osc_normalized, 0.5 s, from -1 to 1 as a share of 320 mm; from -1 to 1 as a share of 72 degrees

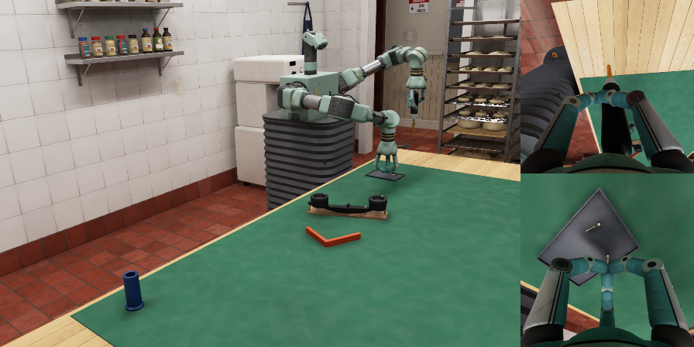R 479 -71 28, 0 0 -100, 33 -95 0, 0, tips 0 -7 132, 6 5 132, -7 4 131. L 444 297 269, 0 -1 -100, 90 43 -1, 30, tips 0 -9 137, -6 -17 142, -41 3 143. Base. Camera 1355 -1929 671, -63 72 -30, 76 65 -5

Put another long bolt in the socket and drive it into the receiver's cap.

[-0.002, -0.001, 0.050, 0.144, -0.033, 0.064, 1.00, 0.000, 0.000, 0.000, 0.000, 0.000, 0.000, 0.003, 0.002, 0.001, 0.018, -0.065, 0.017, -0.018, 0.006, -0.085, 0.79, 0.000, 0.000, 0.000, 0.000, 0.000, 0.000, 0.000, 0.000, 0.000, 0.000, 0.000, 0.000]
